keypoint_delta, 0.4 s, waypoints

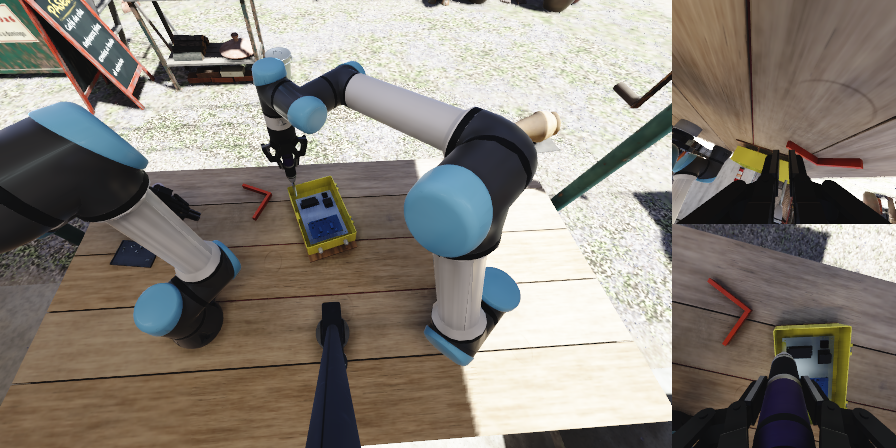R -152 600 574, -1 100 -1, 96 1 29, 44. L -501 745 466, 71 70 -2, -27 31 91, 10. Camera 847, 0 87 50, 100 0 0

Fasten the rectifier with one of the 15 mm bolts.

R501516500509501503491501498 L440490459428545510452544524
